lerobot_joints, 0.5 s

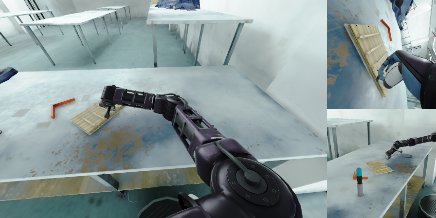R joints 71 23 -70 78 41 -65 10, 651 -58 71, 25 -30 -92, 79 61 1, 0, tips 15 34 91, 16 44 92, 5 36 60, -8 34 54, -18 33 49. Torso joints 551. Base. Head -34 44. Camera 119 -47 515, 59 -40 -70, -56 -83 0
{"j1.pos": 70.6, "j2.pos": 22.9, "j3.pos": -69.7, "j4.pos": 78.3, "j5.pos": 40.8, "j6.pos": -65.1, "j7.pos": 10.0, "grip.pos": 0, "thumb_x.pos": 14.7, "thumb_y.pos": 33.7, "thumb_z.pos": 90.5, "index_x.pos": 15.7, "index_y.pos": 44.4, "index_z.pos": 92.1, "middle_x.pos": 5.4, "middle_y.pos": 36.0, "middle_z.pos": 60.2, "ring_x.pos": -8.3, "ring_y.pos": 33.7, "ring_z.pos": 54.0, "little_x.pos": -18.0, "little_y.pos": 33.2, "little_z.pos": 48.7, "t1.pos": 550.8, "forward.pos": 0.0, "left.pos": 0.0, "turn_left.pos": 0.0, "pan.pos": -34.0, "tilt.pos": 44.5}

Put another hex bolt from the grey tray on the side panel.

{"j1.pos": 72.8, "j2.pos": 19.7, "j3.pos": -78.5, "j4.pos": 72.9, "j5.pos": 24.9, "j6.pos": -61.0, "j7.pos": 7.9, "grip.pos": 0, "thumb_x.pos": 14.7, "thumb_y.pos": 33.7, "thumb_z.pos": 89.6, "index_x.pos": 15.8, "index_y.pos": 42.5, "index_z.pos": 90.8, "middle_x.pos": 5.3, "middle_y.pos": 36.3, "middle_z.pos": 59.8, "ring_x.pos": -8.3, "ring_y.pos": 33.6, "ring_z.pos": 54.0, "little_x.pos": -17.9, "little_y.pos": 33.2, "little_z.pos": 48.8, "t1.pos": 551.3, "forward.pos": 0.1, "left.pos": 0.1, "turn_left.pos": 0.0, "pan.pos": -34.0, "tilt.pos": 44.5}
